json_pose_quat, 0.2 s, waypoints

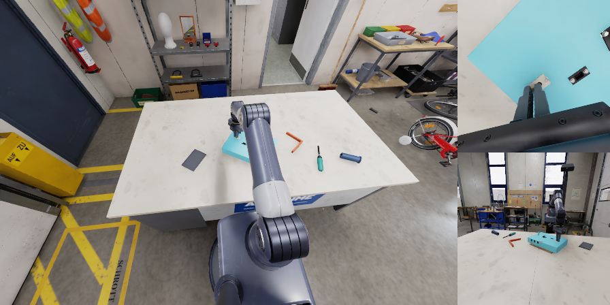R 699 26 83, -1 0 -100, -81 -59 1, 6. Base. Head -6 54. Camera 15 146 842, 58 -6 -81, -10 -99 0
{"arm": {"position": [0.699, 0.026, 0.083], "rotation": [0.002, 0.890, -0.455, -0.006], "gripper": 0.006}, "base": [0.000, 0.000, 0.000], "head": [-0.103, 0.941]}

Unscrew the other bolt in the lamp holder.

{"arm": {"position": [0.699, 0.025, 0.082], "gripper": 0.020}}
